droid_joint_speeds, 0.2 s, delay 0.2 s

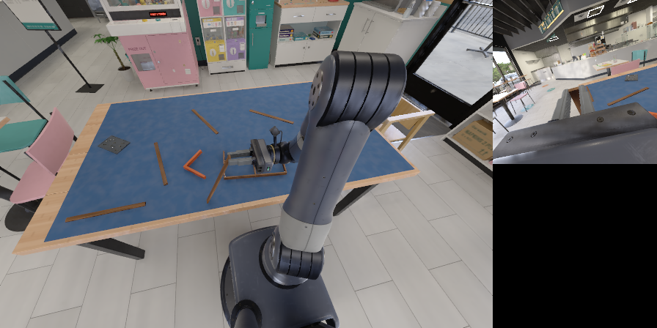R joints 21 28 119 75 104 -149, 345 117 276, 0 100 8, 100 0 0, 19. Torso joints 430. Base. Camera 13 138 687, 59 -12 -80, -20 -98 0

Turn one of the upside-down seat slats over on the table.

[0.26, -0.15, -0.19, -0.57, -0.28, 0.16, 0.87, 0.000, 0.000, 0.000, 0.00]
